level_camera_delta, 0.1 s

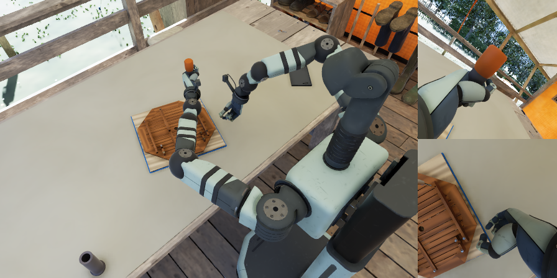R 19 922 826, -75 54 -40, 39 83 40, 6, tips 14 26 90, 15 53 92, 5 37 62, -8 34 55. L -69 789 982, 58 -4 82, 82 0 -58, 0, tips 30 -53 86, 17 -31 58, 5 -31 57, -8 -29 51. Base. Camera 994, -3 79 62, 100 4 0

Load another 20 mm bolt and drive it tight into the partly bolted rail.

R499502499501500500501t500500500i500499500m500500500r500500499 L500504499500500501501t499498499i501492491m500491491r499490494 B500500500
